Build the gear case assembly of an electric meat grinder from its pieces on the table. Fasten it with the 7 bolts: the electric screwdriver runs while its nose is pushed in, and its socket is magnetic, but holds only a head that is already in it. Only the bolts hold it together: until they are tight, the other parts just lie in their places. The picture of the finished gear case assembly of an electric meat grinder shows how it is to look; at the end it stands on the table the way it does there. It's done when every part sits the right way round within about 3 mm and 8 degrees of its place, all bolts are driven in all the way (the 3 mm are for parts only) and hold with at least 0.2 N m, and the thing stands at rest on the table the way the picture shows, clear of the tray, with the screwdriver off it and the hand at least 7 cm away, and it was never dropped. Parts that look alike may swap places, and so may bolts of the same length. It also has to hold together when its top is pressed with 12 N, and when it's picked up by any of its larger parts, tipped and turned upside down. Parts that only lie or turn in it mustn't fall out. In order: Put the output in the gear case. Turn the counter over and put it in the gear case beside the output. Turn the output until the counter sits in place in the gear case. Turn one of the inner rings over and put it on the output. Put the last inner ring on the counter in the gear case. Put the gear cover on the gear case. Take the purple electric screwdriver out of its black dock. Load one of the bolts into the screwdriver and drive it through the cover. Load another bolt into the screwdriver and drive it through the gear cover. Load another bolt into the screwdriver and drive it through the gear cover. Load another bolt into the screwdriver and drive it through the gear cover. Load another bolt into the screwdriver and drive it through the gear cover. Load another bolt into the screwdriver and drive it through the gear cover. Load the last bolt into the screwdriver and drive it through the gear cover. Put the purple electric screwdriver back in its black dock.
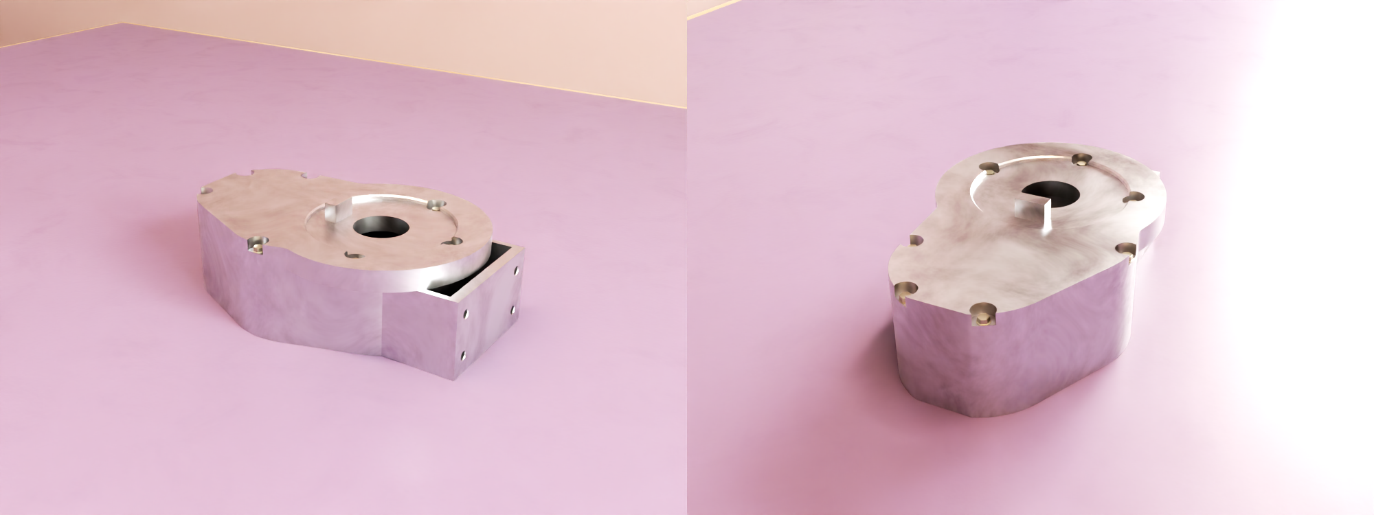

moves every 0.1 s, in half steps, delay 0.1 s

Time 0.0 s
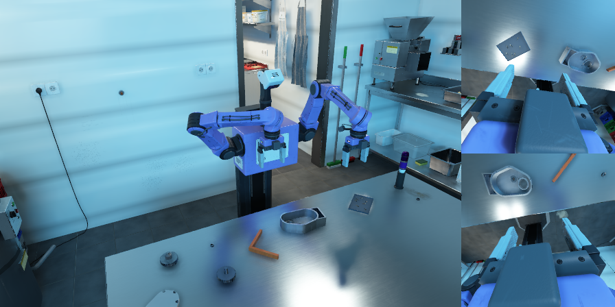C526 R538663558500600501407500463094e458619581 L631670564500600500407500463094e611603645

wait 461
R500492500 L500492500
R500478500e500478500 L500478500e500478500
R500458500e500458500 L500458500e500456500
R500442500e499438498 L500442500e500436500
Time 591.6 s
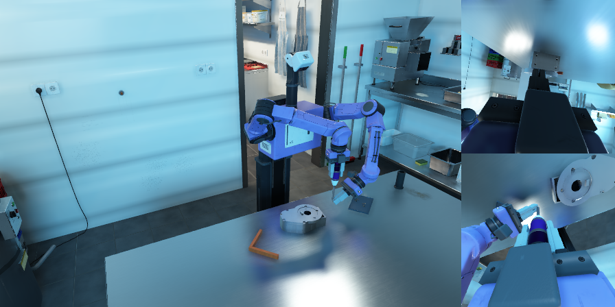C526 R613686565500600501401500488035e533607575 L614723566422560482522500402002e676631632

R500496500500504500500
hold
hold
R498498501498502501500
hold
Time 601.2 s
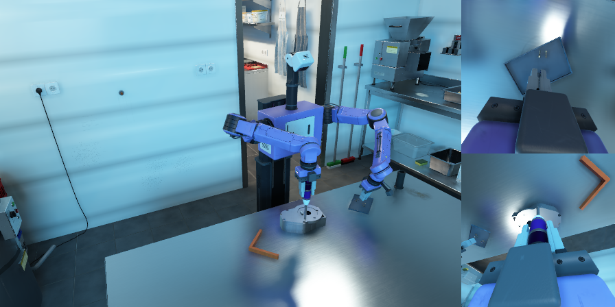C526 R572687531500600500402500479035e499619572 L657732582489592536595500530005e685647636

L501506504510534503500
hold
hold
hold
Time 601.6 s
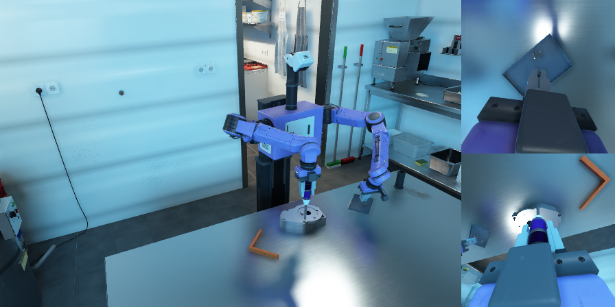C526 R572687531500600500402500479035e499619572 L657733583493591542599500515005e682648633

hold
L500500500
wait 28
R499500504 L501502502
R499502509 L499508503
R498508513 L499518503
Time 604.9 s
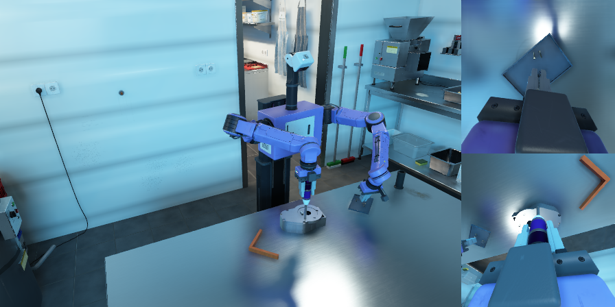C526 R572687532500600500402500480035e499619572 L657734583493591542599500515005e682649633

R497514516 L501528502
R498516513 L502530499
R499514509 L502528499
R501508504 L500520500
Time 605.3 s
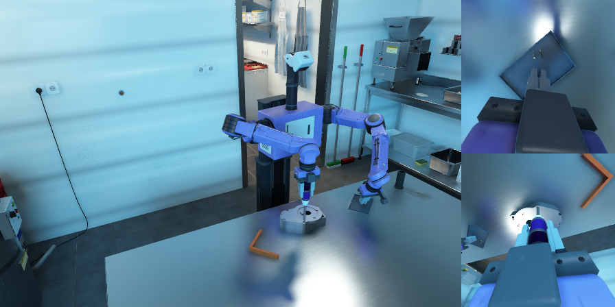C526 R571690534500600500402500479035e498620572 L657738583493591542599500515005e681651632

R502504499 L501512502
L501506502
R503498501
R501498504
